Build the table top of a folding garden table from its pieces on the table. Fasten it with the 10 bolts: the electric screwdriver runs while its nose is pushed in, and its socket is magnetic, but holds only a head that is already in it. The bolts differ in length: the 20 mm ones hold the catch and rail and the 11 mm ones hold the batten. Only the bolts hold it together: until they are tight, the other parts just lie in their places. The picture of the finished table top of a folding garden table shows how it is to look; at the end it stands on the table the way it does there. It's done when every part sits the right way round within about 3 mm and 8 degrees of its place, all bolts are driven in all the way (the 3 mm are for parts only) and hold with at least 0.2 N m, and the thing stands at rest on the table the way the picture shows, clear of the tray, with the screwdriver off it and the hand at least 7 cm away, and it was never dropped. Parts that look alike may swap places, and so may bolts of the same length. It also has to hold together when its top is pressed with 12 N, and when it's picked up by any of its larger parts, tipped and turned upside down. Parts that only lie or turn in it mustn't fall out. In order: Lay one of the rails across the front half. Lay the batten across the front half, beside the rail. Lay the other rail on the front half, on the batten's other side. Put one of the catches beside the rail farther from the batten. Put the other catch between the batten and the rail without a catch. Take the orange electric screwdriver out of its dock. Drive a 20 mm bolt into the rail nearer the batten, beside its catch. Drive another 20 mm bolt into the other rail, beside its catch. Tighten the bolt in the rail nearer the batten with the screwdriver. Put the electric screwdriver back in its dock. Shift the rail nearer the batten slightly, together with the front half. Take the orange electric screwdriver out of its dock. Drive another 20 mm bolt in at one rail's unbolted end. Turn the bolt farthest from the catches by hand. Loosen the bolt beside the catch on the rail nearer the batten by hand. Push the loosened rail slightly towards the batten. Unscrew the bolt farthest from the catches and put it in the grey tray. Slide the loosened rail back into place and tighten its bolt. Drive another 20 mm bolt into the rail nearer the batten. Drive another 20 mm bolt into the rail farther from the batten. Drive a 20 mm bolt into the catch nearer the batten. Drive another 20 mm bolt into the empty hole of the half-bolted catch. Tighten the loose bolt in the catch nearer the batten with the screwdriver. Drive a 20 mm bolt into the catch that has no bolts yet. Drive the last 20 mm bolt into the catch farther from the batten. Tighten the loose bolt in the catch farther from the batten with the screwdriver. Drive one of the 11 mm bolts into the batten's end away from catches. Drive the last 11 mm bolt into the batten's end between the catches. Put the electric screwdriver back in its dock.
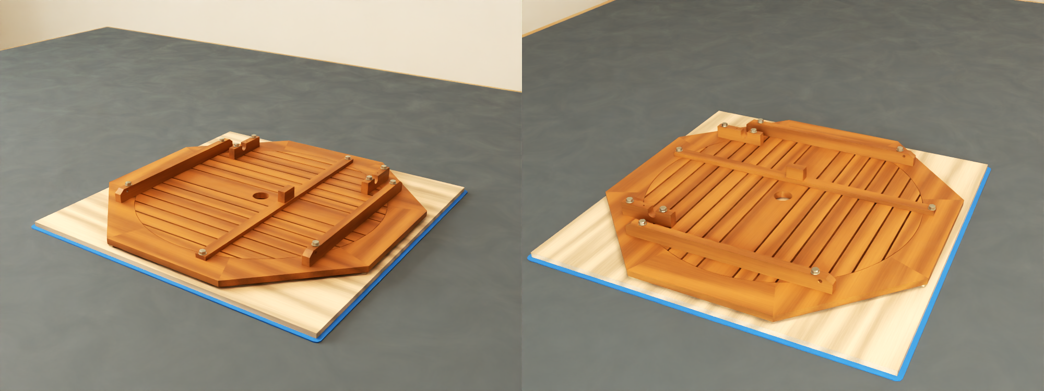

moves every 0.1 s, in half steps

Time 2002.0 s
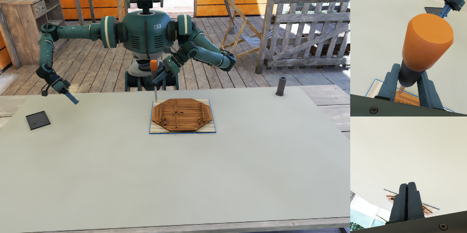C535 R375681546566572479478546586002e325613626 L471642533423562484479499598029e566643586

R600488499510506462500 L415480520
R598488499512508465500 L415482520
R596488501514508465500 L423482520
R596488505516506465500 L435484519
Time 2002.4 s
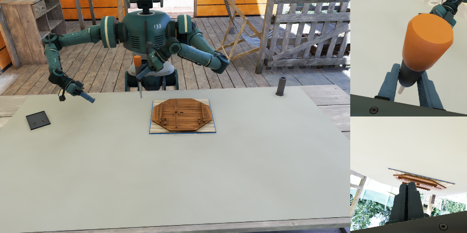C535 R397678546583553481495541591002e326628624 L453638537423562484479499598029e555641576

R598488505518506465500 L453490514
R600490503520506467500 L470492507
R600492499524504467500 L486496503
R598492499526504467500
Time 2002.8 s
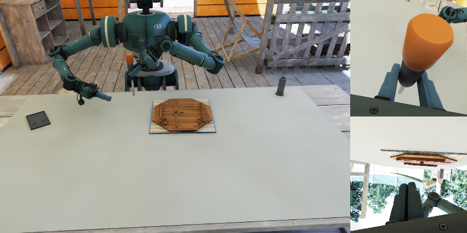C535 R419676547593533484507526596002e331644620 L445636539423562484479499598029e549640573

R594492498525504469500 L500498500
R590494498525502471500
R578496496523502475500
R564496495517502483500
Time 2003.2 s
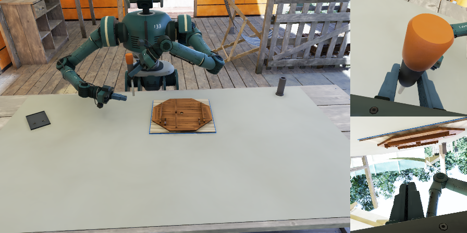C535 R439674546598515487513505599002e341659614 L445636539423562484479499598029e549640573

R550500496510500490500
R538502498
R524502497
R514500499500500500500
